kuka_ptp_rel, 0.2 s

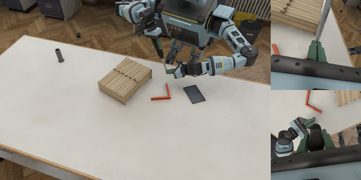R joints 134 21 -78 89 110 -83 89, 508 14 301, 0 42 -91, -28 -87 -40, 36. L joints 117 53 -96 105 133 -43 118, 507 103 136, 0 -83 -56, -100 0 1, 4. Torso joints 348. Base. Camera 1453 501 1107, -54 -38 -75, -56 83 -2

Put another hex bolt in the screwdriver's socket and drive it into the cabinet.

R: GRIP(0.0)
L: PTP_REL {A1 -0.18, A2 -0.03, A3 0.06, A4 -0.06, A5 0.04, A6 0.05, A7 -0.17}
L: GRIP(16.8)
